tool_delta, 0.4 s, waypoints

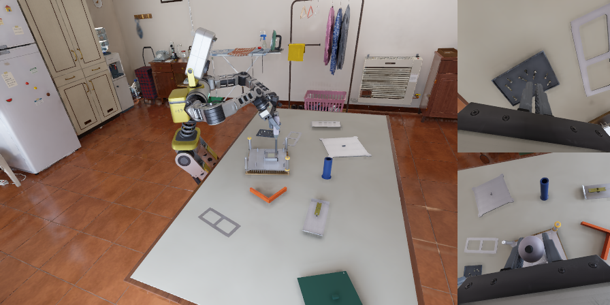R 202 622 1261, 55 82 -16, -27 0 -96, 35. L 217 813 1639, 0 100 0, 43 0 -90, 7. Base. Camera 873, -5 52 85, 100 9 0

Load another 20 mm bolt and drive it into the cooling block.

R499500500500500501480 L501500505499500501501 B500500500
